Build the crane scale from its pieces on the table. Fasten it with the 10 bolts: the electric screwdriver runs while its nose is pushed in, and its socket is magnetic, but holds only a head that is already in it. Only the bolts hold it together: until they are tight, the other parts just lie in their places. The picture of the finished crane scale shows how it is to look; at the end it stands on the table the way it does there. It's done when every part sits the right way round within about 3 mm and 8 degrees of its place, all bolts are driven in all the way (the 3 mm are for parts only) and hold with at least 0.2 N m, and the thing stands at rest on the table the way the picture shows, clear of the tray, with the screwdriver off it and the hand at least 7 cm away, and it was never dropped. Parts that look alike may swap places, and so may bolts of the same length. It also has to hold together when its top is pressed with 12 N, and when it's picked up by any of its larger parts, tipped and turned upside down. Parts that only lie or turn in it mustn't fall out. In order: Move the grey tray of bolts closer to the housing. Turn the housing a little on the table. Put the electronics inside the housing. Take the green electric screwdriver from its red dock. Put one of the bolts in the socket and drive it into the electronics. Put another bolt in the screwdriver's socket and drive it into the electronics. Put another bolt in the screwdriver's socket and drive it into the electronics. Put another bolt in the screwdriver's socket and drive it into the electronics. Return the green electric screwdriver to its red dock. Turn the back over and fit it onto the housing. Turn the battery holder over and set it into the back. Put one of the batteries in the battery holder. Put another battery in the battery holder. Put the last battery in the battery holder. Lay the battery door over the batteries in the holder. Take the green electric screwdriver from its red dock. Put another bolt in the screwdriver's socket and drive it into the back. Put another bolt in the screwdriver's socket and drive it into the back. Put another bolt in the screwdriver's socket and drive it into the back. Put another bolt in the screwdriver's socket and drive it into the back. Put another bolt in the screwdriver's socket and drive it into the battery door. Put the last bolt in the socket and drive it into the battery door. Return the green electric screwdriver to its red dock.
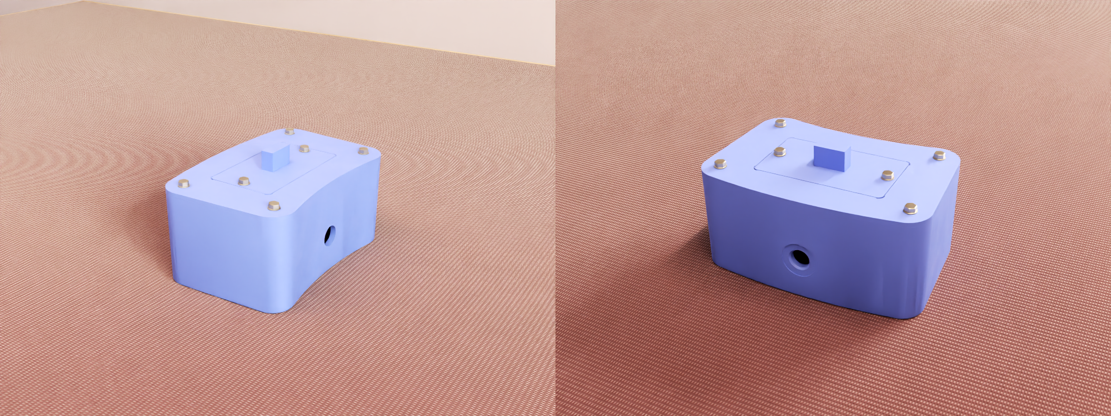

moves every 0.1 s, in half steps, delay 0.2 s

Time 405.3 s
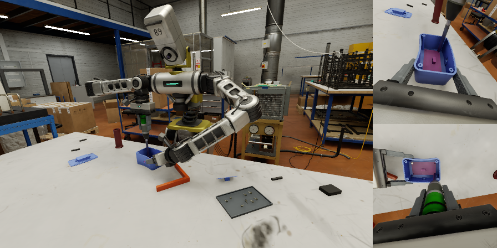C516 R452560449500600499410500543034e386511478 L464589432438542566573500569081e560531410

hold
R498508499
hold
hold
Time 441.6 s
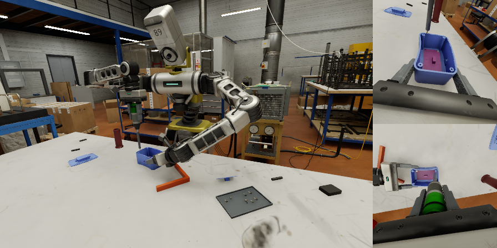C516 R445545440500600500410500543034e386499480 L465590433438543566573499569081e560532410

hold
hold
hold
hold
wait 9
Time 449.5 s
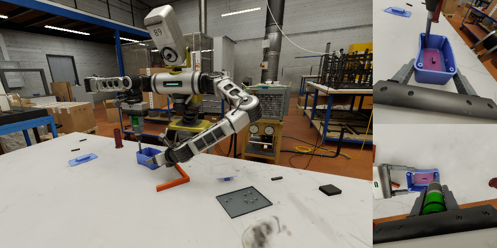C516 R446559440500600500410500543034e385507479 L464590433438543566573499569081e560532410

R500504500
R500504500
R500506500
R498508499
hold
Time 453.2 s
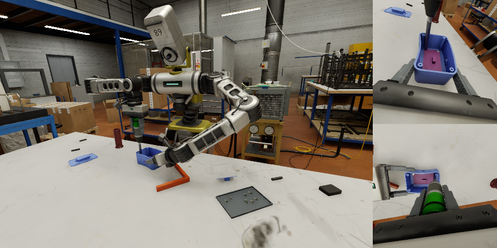C516 R446561440499600500410499543034e385508479 L464590433438542566573499569081e560532410

hold
hold
hold
hold
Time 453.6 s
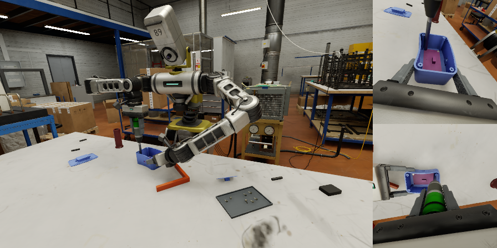C516 R446561440499600500410499543034e385508479 L464590433438542566573499569081e560532410

Re503568500
hold
hold
hold
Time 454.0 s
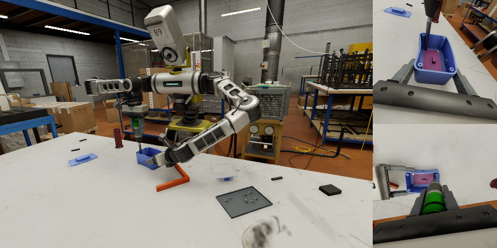C516 R446561440499600500410499543034e386516479 L464590433438542566573499569081e560532410

R500508500
hold
hold
hold
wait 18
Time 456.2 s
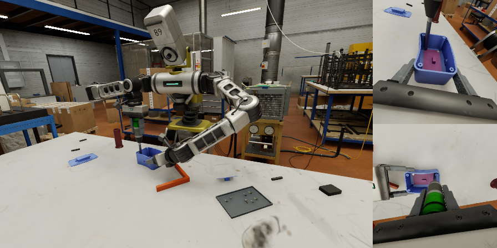C516 R446561440499600500410499543034e386516479 L464590433438542566573499569081e560532410

hold
hold
hold
hold
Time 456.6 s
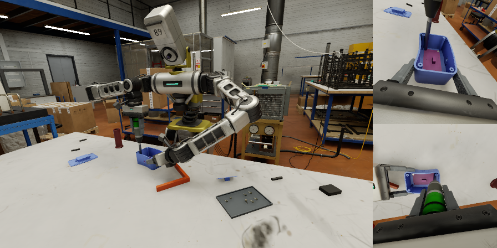C516 R446561440499600500410499543034e386516479 L464590433438542566573499569081e560532410

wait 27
R498500499
R498488499
R500470500
R500450500e498458499
R502436501
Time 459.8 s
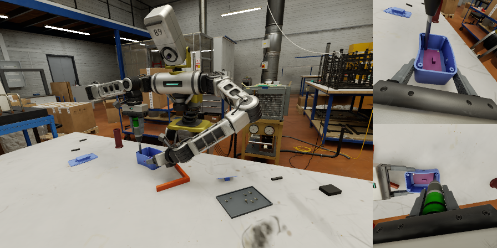C516 R446558440500600500410500543034e386515479 L464590433438542566573499569081e560532410

R500434500e500444500 L500506500497500500519
R500440500
R500446500e502450504
R500462500e502458507 L501500498500500500500
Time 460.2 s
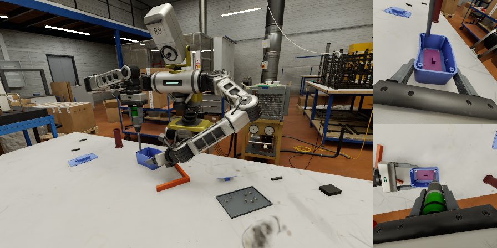C516 R446545440500600500410500543034e386504479 L464590433438543566573500569100e560531410

R500478500e499470507 L507496495
R500490500 L513488488
L520480480
L530476468
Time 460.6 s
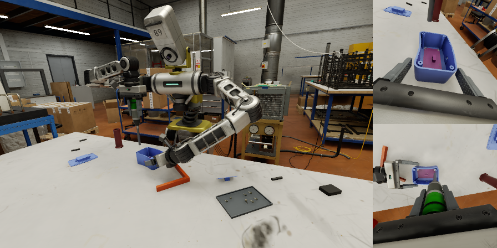C516 R446540441500600500410500543034e386497479 L466589431438543566573500568100e561531410

R500500500 L539472460498502499500
L551476452491506495500
L564486447483510489460
L575496440477514483460
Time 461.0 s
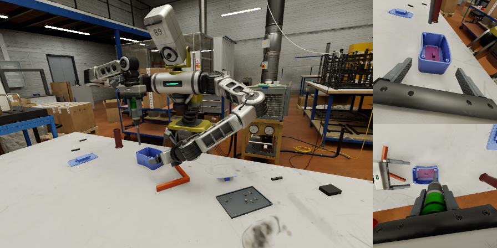C516 R446540441500600500410500543034e386497479 L474584423440546566574501567100e567526411

L583504437473518479460e518458500
L590508435470520477460
L590510435468520478460
L591510433468520478500
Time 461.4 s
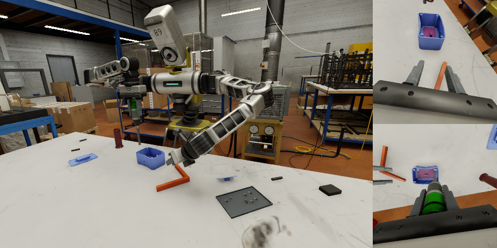C516 R446540441500600500410500543034e386498479 L491584410455565561582502558020e572518411

L590508432467520477500e512468505
L588508430466520479500
L585510431466520481500
L588512430465520483500
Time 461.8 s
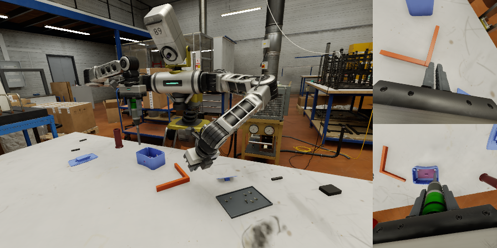C516 R446539440500600500410500543034e386496479 L510585395474584548589501545006e575512412

L588506428464520487500
L589504429464520487500
L588504430464518487500
L584504432464518487500
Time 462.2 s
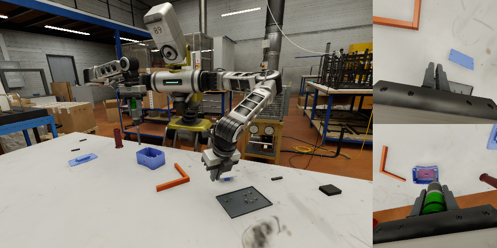C516 R446540441500600500410500543034e386497479 L529587380489596527595502531006e581510415

L581508435465518489500
L563516448472514489500
L543526465481510494500
L520526483490506497500
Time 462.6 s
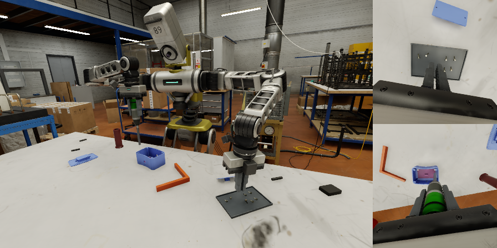C516 R446540441500600500410500543034e386497479 L546589367499600504598500519006e586509419

L506520492e495500496
L500512497
hold
hold
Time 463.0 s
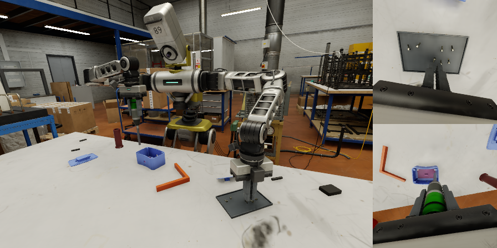C516 R446540441499600500410500543034e386497479 L548594364501600499599499516006e586510419

hold
L499500502
hold
hold
hold
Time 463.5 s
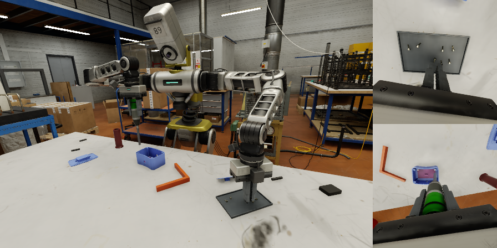C516 R446540441500600500410500543034e386497479 L548594364501600500599499517006e586510419

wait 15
L498504499500504500500
L497508497500508500500
L496514499502508501500
L496518499502508501500
L497516500
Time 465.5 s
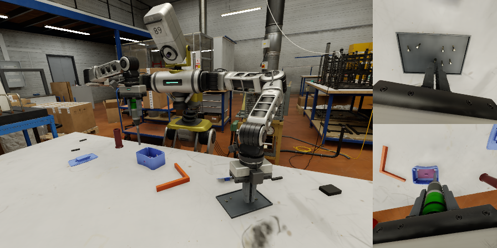C516 R446540441500600500410500543034e386497479 L548595364500600500599500512006e585511418

L500510500
L500504500
L500502500
L500502500499500502494
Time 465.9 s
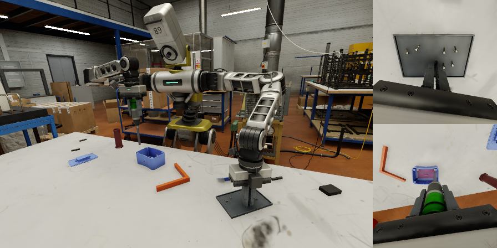C516 R446540441500600500410500543034e386497479 L547598364500600500599500510006e584512417

L500500500
hold
hold
hold
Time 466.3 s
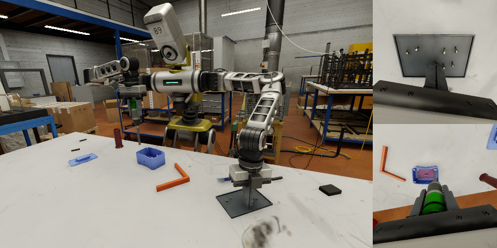C516 R446540441500600500410500543034e386497479 L547598364499600500599501510002e584512418

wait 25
L500496500
L500488500
L496474502503500500500
L488462508506498500500
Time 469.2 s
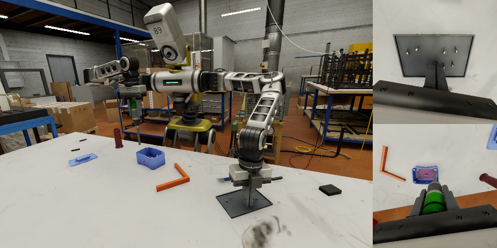C516 R446540441500600500410500543034e386497479 L547597364499600500599501510002e585511418

L471460522515492505500
L450470544528484508500
R505498494 L431482559538478511500
R516496485 L420492569545476512500
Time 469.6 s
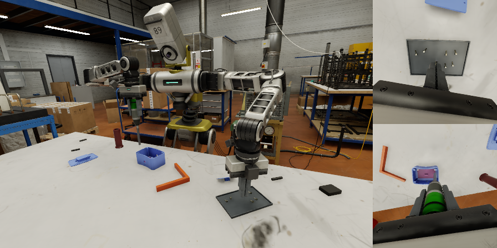C516 R446540441499600500410500543034e386497479 L541589369496599511599502516002e584509417

R533492473 L415494572548474515500e464510477
R554490462e548490456 L412494575550472516500
R569488453 L411490574548472517500
R574486447498500499500 L412490572546472520500
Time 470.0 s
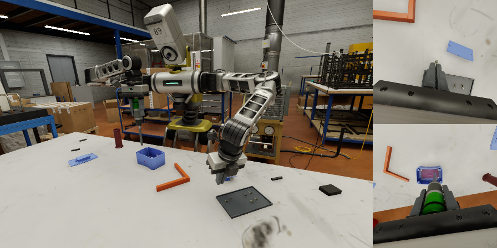C516 R452539435499600501410499543034e393496473 L523588384482589541593502536002e576511413

R574488447 L413492571546474523500
R574486447 L412486567542474528500
R570488452 L410486565539472531500
R559492458 L410486565540472534500
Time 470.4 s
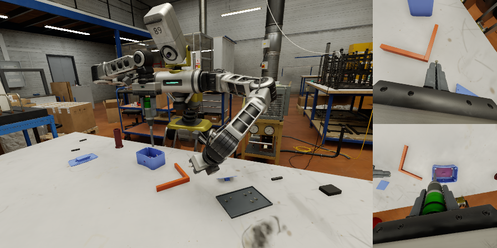C516 R468536424500600500410500543034e408493463 L504585399459567562584502554002e573517412

R543494468 L410486560540472534500
R523496483 L412486557537472531500
R508498494 L426488547530476526500
R501498498 L447490534523482519500
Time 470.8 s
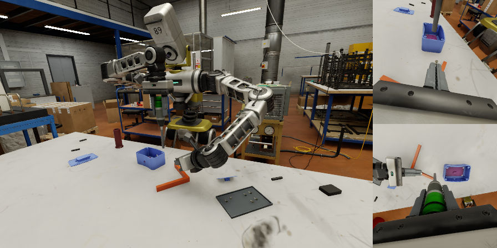C516 R478535417500600500410500543034e419492458 L485582412434535566571501570002e572527414

L468494520514490512500
L485498508506496505500
hold
hold
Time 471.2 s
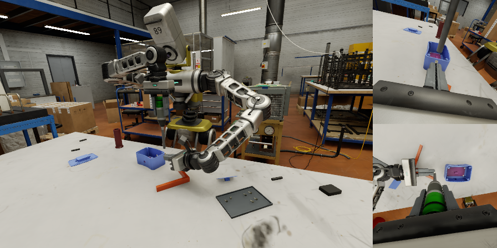C516 R478535417500600500410500543034e420492458 L477581417426521564565499576002e571533415

hold
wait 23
R500498500500496500500
R500500500500488500500
R502504501500476500500
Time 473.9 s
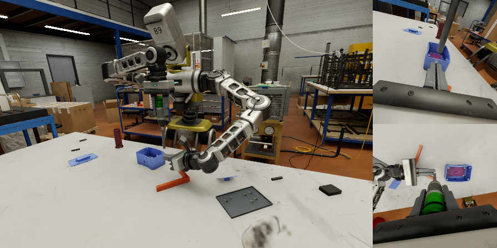C516 R478535417500600500409500542034e420492458 L478581417426521563565499576002e571533415

R502506501500466500500
R500508500500458500500
R501510498500454500500
R501510498500462500500
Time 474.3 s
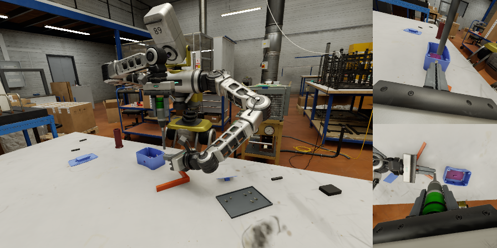C516 R478537417500600500402500520034e420494458 L478581417426521563565499576002e571533415

R502510501500474500500
R500510503500484500500
R499508502
hold
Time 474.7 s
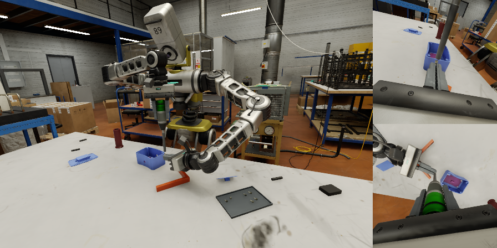C516 R478540417500600500400500498034e419496458 L478581417426521563565499576002e571533415

R500500500
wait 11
R500500500
R499504502
R499506502500504500500
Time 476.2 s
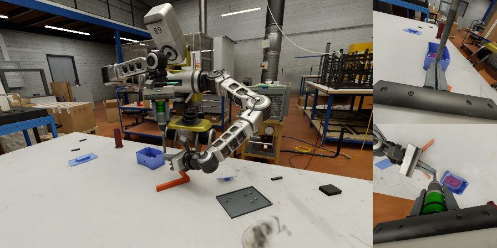C516 R478540417500600500400500498034e419496458 L478581417426521563565499576002e571533415

R497502500500512500500
R498500499500518500500
R500502500500522500500
hold
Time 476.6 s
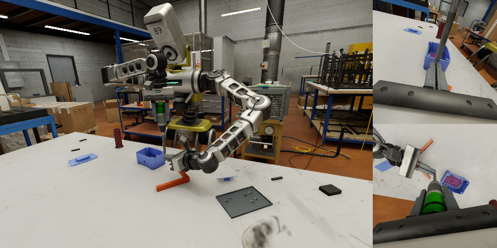C516 R478541417500600500400500505034e419496458 L477581417426521563565499576002e571533415

R502502501500496500500
R500502500500488500500 L500498500
R500502500
hold
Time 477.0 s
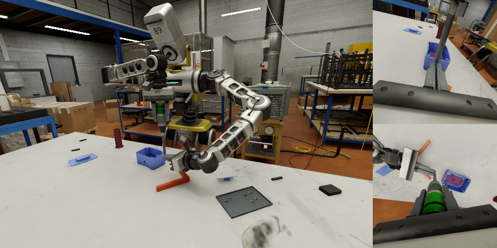C516 R478542417500600500400500507034e419497458 L478581417426521563565499576002e571533415

hold
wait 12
L500498500500500500540
L500498500500500500540
L502502501500500500540
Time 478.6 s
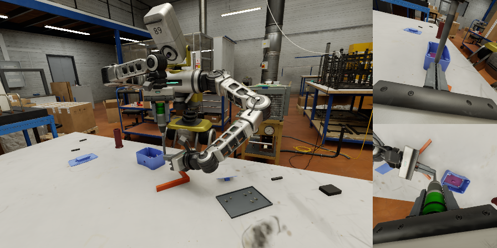C516 R478542417500600500400500506034e419497458 L478581417426521563565499576003e571532415

L502502501502500501540
L500502500500500500540
L500502500500500500518
hold
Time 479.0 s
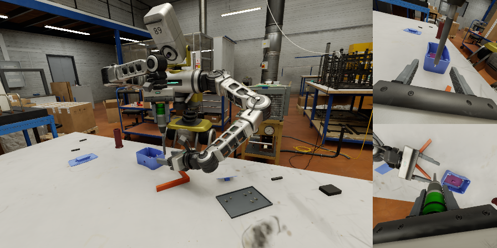C516 R478542417500600500400500506034e419497458 L478580417426521564565499576095e571533415

R500492500
R500486500
R498478506500504500500 L497502503498500499500
R494478516500510500500 L495504509495502496500e497490495
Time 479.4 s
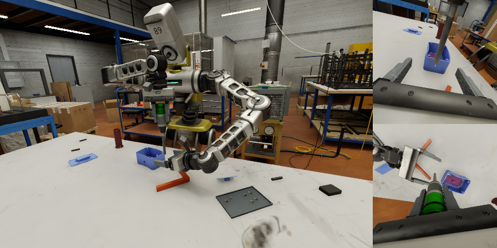C516 R478542417500600500400500506034e419496458 L478581417426521564565499576100e571533415

R483490535500520500500 L483510523489506491500
R475506555500530500500 L470518535485510484490
R470520563500538500500 L461526546481512482500
R470526566500540500500 L460526547481512482500
